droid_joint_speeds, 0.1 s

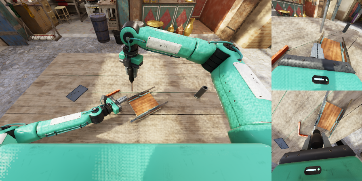R joints 90 15 -80 98 -88 100 113, 530 25 269, -2 1 -100, -51 -86 0, 37. L joints 30 53 -73 125 -33 -25 -99, 489 76 85, 69 -69 -21, -70 -71 2, 2. Torso joints 610. Base. Head 0 52. Camera 130 1 633, 61 0 -79, 0 -100 0

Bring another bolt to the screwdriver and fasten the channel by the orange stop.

[0.00, 0.00, 0.00, 0.00, 0.00, 0.00, 0.01, 0.75, 0.17, -0.28, -0.05, -0.23, 0.06, 0.01, -0.06, 1.00, 0.000, 0.000, 0.000, 0.00, 0.00, 0.00]
